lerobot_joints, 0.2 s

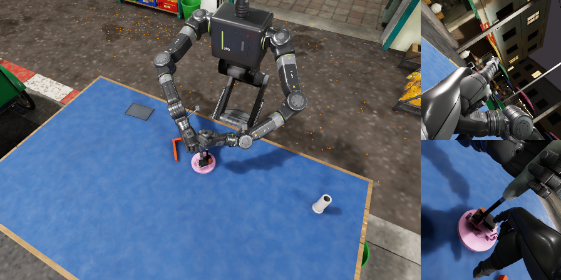R joints 79 12 -83 58 87 -46 -19, 618 43 67, 4 6 -100, 51 86 7, 69, tips 15 -10 124, 15 104 124, 6 43 74, -10 40 66, -21 39 59. L joints 64 35 -74 69 22 37 138, 614 55 242, -12 -97 23, -99 9 -14, 0, tips 68 -94 79, 21 -42 82, 6 -32 72, -11 -30 68, -28 -41 71. Torso joints 253. Base. Camera 1176 413 1065, -52 -27 -81, -45 89 -1
{"right_j1.pos": 78.7, "right_j2.pos": 11.8, "right_j3.pos": -82.5, "right_j4.pos": 58.3, "right_j5.pos": 87.0, "right_j6.pos": -45.8, "right_j7.pos": -18.7, "right_grip.pos": 72, "right_thumb_x.pos": 14.7, "right_thumb_y.pos": -10.3, "right_thumb_z.pos": 123.6, "right_index_x.pos": 15.0, "right_index_y.pos": 104.0, "right_index_z.pos": 124.0, "right_middle_x.pos": 5.7, "right_middle_y.pos": 43.3, "right_middle_z.pos": 74.3, "right_ring_x.pos": -9.5, "right_ring_y.pos": 40.2, "right_ring_z.pos": 65.7, "right_little_x.pos": -21.3, "right_little_y.pos": 39.4, "right_little_z.pos": 59.2, "left_j1.pos": 64.1, "left_j2.pos": 34.7, "left_j3.pos": -74.1, "left_j4.pos": 69.0, "left_j5.pos": 22.0, "left_j6.pos": 37.0, "left_j7.pos": 138.1, "left_grip.pos": 0, "left_thumb_x.pos": 68.1, "left_thumb_y.pos": -93.7, "left_thumb_z.pos": 78.8, "left_index_x.pos": 21.2, "left_index_y.pos": -41.7, "left_index_z.pos": 82.4, "left_middle_x.pos": 5.6, "left_middle_y.pos": -32.3, "left_middle_z.pos": 71.7, "left_ring_x.pos": -10.7, "left_ring_y.pos": -29.7, "left_ring_z.pos": 67.7, "left_little_x.pos": -28.4, "left_little_y.pos": -41.4, "left_little_z.pos": 71.4, "t1.pos": 252.8, "forward.pos": 0.0, "left.pos": 0.0, "turn_left.pos": 0.0}

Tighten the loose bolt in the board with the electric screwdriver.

{"right_j1.pos": 78.7, "right_j2.pos": 11.9, "right_j3.pos": -82.6, "right_j4.pos": 58.3, "right_j5.pos": 87.0, "right_j6.pos": -45.8, "right_j7.pos": -18.7, "right_grip.pos": 72, "right_thumb_x.pos": 14.8, "right_thumb_y.pos": -10.3, "right_thumb_z.pos": 123.6, "right_index_x.pos": 14.9, "right_index_y.pos": 104.0, "right_index_z.pos": 124.0, "right_middle_x.pos": 5.7, "right_middle_y.pos": 43.3, "right_middle_z.pos": 74.4, "right_ring_x.pos": -9.5, "right_ring_y.pos": 40.4, "right_ring_z.pos": 65.7, "right_little_x.pos": -20.9, "right_little_y.pos": 39.4, "right_little_z.pos": 58.6, "left_j1.pos": 64.3, "left_j2.pos": 34.9, "left_j3.pos": -74.2, "left_j4.pos": 69.2, "left_j5.pos": 21.9, "left_j6.pos": 36.8, "left_j7.pos": 138.2, "left_grip.pos": 0, "left_thumb_x.pos": 63.8, "left_thumb_y.pos": -95.6, "left_thumb_z.pos": 79.7, "left_index_x.pos": 21.3, "left_index_y.pos": -41.5, "left_index_z.pos": 77.3, "left_middle_x.pos": 5.6, "left_middle_y.pos": -34.3, "left_middle_z.pos": 65.6, "left_ring_x.pos": -10.8, "left_ring_y.pos": -31.7, "left_ring_z.pos": 62.6, "left_little_x.pos": -28.5, "left_little_y.pos": -41.4, "left_little_z.pos": 70.0, "t1.pos": 252.8, "forward.pos": -0.1, "left.pos": -0.1, "turn_left.pos": 0.0}
